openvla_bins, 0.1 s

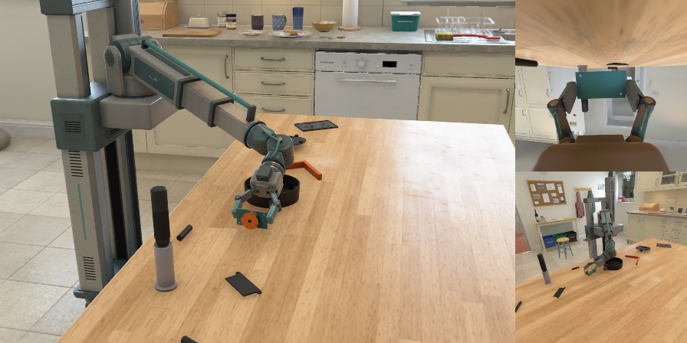R -13 108 1451, -33 71 -63, 93 12 -34, 79. Base. Camera 674, -2 -93 -36

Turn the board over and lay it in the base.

129 120 134 142 127 125 183 128 128 128
